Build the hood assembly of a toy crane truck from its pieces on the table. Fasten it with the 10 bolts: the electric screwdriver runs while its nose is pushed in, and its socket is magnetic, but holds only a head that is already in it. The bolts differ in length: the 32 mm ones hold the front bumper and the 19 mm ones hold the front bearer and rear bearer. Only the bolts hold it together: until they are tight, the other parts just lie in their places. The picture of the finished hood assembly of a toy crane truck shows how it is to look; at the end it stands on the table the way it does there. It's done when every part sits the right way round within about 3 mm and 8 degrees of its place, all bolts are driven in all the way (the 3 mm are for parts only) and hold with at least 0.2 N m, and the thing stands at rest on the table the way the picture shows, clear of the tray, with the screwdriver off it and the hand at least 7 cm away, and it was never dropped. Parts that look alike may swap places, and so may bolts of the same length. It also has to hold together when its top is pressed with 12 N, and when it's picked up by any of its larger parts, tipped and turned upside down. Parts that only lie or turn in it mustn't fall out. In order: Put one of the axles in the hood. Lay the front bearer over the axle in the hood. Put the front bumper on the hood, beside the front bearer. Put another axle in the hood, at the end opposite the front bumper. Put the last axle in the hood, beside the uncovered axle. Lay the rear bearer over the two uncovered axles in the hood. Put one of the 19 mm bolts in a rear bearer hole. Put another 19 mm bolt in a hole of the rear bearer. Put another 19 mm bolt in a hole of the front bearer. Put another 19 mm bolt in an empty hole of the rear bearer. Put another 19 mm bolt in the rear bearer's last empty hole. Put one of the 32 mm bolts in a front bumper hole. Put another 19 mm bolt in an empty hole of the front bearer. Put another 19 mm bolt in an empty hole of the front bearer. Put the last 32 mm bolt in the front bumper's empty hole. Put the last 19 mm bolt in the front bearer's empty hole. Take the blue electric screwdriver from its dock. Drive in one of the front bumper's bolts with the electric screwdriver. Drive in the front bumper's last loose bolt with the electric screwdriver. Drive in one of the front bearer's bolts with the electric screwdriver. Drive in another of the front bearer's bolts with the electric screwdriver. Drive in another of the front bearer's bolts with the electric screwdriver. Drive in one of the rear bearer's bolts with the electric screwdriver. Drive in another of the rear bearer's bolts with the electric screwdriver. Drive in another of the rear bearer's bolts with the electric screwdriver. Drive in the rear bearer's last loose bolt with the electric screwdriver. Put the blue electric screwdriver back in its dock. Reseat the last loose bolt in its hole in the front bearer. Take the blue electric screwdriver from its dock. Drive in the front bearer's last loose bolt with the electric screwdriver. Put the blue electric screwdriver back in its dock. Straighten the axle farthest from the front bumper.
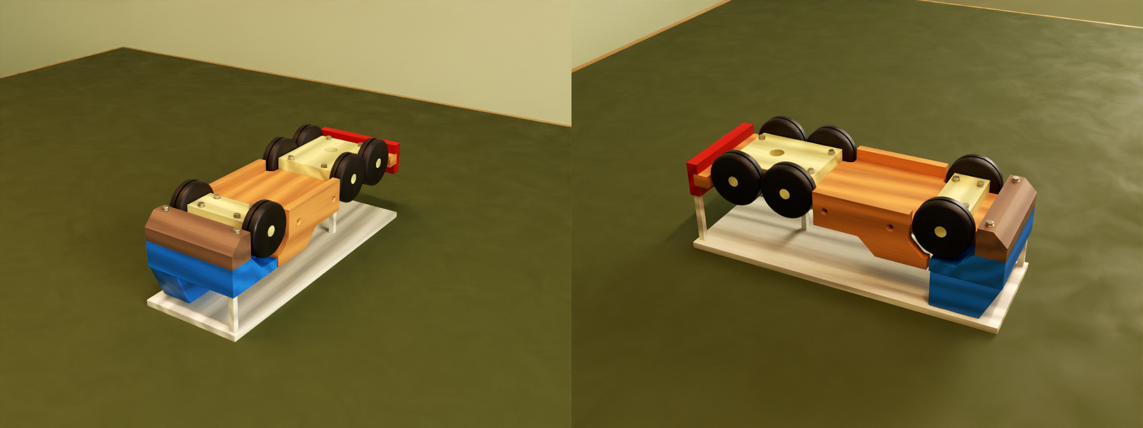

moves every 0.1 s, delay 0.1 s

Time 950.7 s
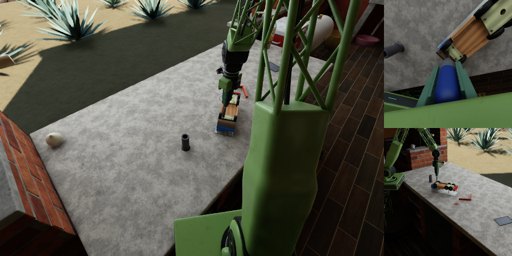C547 R537634418501600497569502572032e538478351 E492548

hold
hold
hold
hold
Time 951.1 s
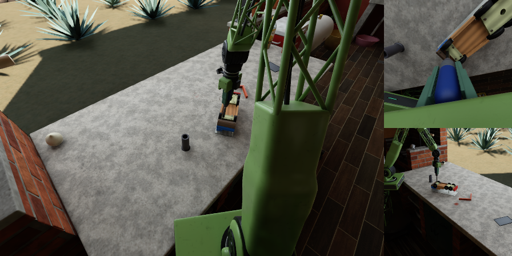C547 R537634418501600497569502572032e538478351 E492548

hold
hold
hold
hold
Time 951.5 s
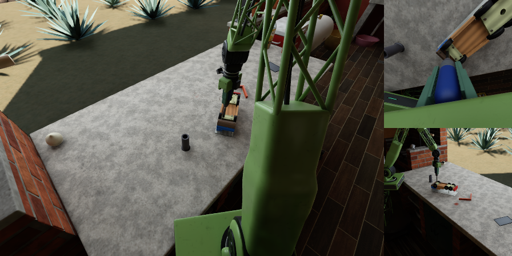C547 R537634418501600497569502572032e538478351 E492548

hold
hold
hold
hold
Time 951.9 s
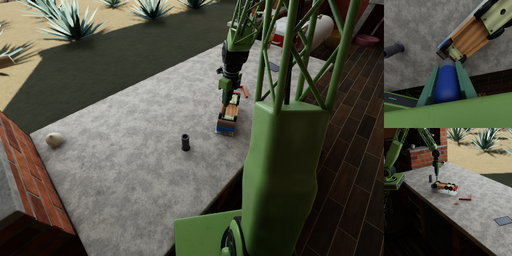C547 R537634418501600497569502572032e538478351 E492548

hold
hold
hold
hold
hold
